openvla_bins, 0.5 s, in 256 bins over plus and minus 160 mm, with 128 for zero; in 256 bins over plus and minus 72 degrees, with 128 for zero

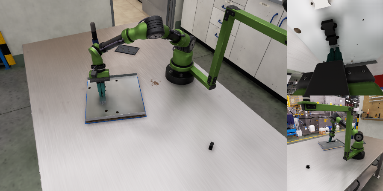R -211 -8 1076, 5 92 39, 99 -10 11, 6. Camera 752, 0 -74 -67

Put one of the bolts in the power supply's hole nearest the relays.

129 127 129 128 128 128 13
